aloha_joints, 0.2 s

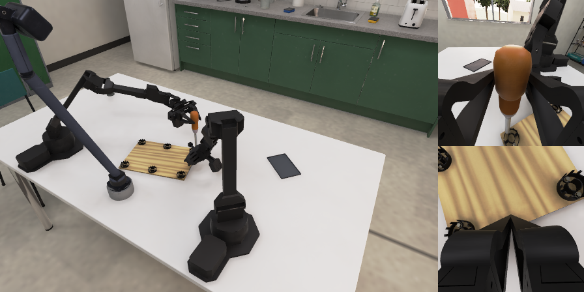R joints 44 8 131 55 29 92, 270 -150 782, -2 54 -84, 100 -4 -5, 0. L joints 49 42 66 91 53 75, 367 -126 946, -21 -96 -17, -98 22 0, 37. Camera -491 -757 1633, 68 40 -62, 52 -86 0
[0.852, 0.733, 1.145, 1.593, 0.916, 1.306, 0.55, 0.775, 0.136, 2.278, 0.958, 0.512, 1.597, 0.00]

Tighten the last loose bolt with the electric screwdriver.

[0.858, 0.734, 1.161, 1.608, 0.911, 1.285, 0.48, 0.775, 0.136, 2.278, 0.958, 0.512, 1.597, 0.00]
